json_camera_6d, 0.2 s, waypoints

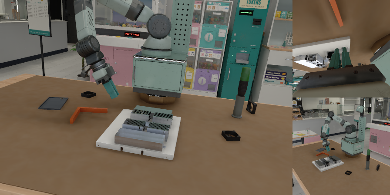R -136 -13 1010, 44 86 26, 16 -36 92, 11. Camera 428, 7 -94 -33
{"arm": {"position": [-0.136, -0.013, 1.010], "rotation": [-0.884, 0.364, 0.294, 0.160, -0.356, 0.921], "gripper": 0.011}}

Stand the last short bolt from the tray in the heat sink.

{"arm": {"position": [-0.189, -0.019, 1.037], "rotation": [-0.928, 0.289, 0.233, 0.112, -0.379, 0.918], "gripper": 0.011}}
